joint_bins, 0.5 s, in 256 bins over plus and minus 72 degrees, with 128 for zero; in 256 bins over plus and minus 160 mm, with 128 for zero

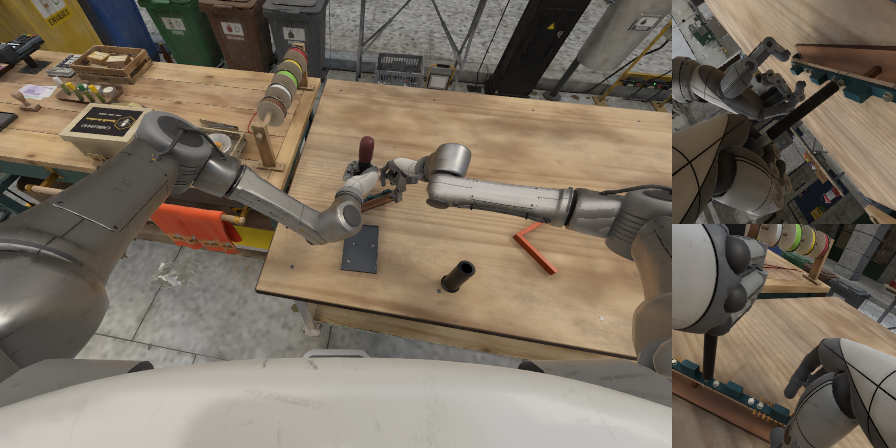R joints 46 52 -74 100 41 -34 55, 641 -156 37, -10 24 -97, 92 40 1, 21, tips 15 25 122, 17 77 123, 7 47 80, -11 43 71. L joints 71 21 -116 92 -24 -79 38, 663 -39 141, 93 35 -9, -34 93 13, 0, tips 24 -69 112, 22 -45 68, 6 -43 69, -11 -40 63. Torso joints 759. Base. Head 0 58. Camera 126 -2 683, 53 0 -85, 0 -100 0

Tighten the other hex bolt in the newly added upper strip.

128 128 128 128 128 128 128 50 128 128 128 128 128 128 128 128 128 128 128 128 128 128 128 128 127 128 128 0 128 128 128 128 128 128 128 128 128 128 128 128 128 128 128 128 128 128
